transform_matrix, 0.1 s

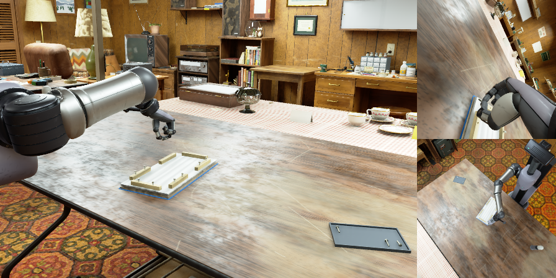R 623 50 62, -5 -20 -98, 99 -17 -1, 0, tips 15 33 90, 16 44 92, 5 37 59, -8 34 53. Base. Camera -303 -856 438, 76 59 -27, 62 -79 1
matrix: 0.159 0.986 -0.047 0.623 0.967 -0.165 -0.196 0.050 -0.201 -0.015 -0.979 0.062; gripper: 0.000; thumb: 0.015 0.033 0.090; index: 0.016 0.044 0.092; middle: 0.005 0.037 0.059; ring: -0.008 0.034 0.053
base: 0.000 0.000 0.000

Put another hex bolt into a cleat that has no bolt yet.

matrix: -0.011 1.000 -0.012 0.619 0.945 0.007 -0.326 0.033 -0.326 -0.015 -0.945 0.068; thumb: 0.015 0.033 0.089; index: 0.016 0.043 0.091
